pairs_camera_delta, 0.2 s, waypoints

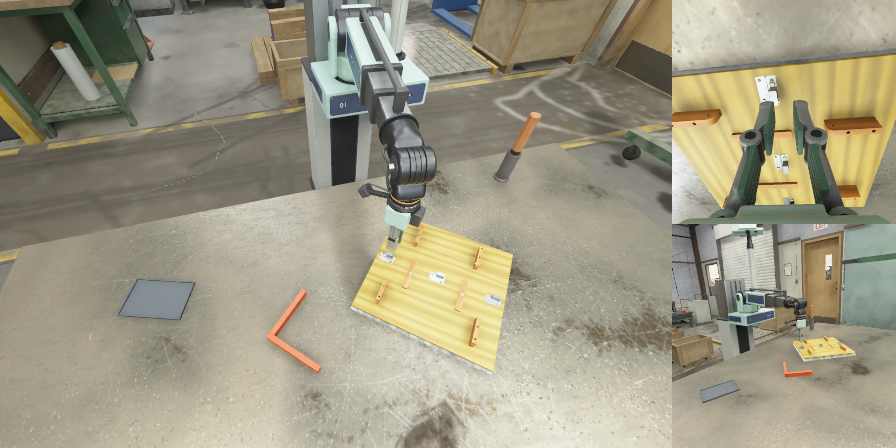R 143 41 739, 0 66 75, 52 -64 57, 17. Base. Camera 670, -1 -64 -77

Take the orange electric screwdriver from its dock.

position x=+55 y=-25 z=-14 rotation rx=+0.3 ry=+6.0 rz=+6.2 grip=+27
